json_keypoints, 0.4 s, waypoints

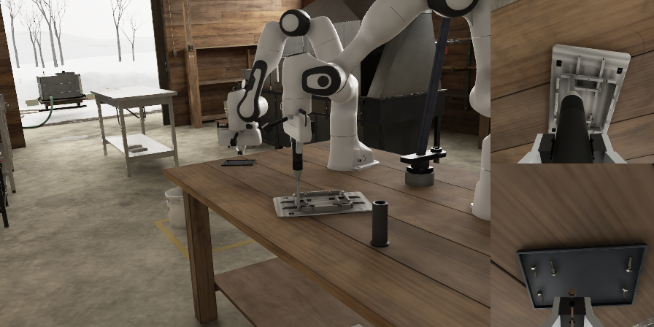R 383 -701 56, 0 0 -100, 74 -67 0, 2. L 515 -10 210, 4 -1 -100, -31 -95 0, 32. Camera 1281 1202 523, -42 -87 -24, -89 45 -6
{"right": {"points": [383.4, -701.1, 176.2, 375.2, -693.7, 56.2, 391.4, -708.3, 56.2]}, "left": {"points": [510.6, -9.2, 329.5, 506.9, -34.9, 209.5, 522.7, 14.3, 209.6]}}

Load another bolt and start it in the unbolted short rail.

{"right": {"points": [383.4, -701.1, 176.3, 375.8, -694.3, 56.3, 390.7, -707.7, 56.2]}, "left": {"points": [511.7, -9.4, 340.4, 513.0, -20.1, 220.4, 518.9, -0.7, 220.5]}}
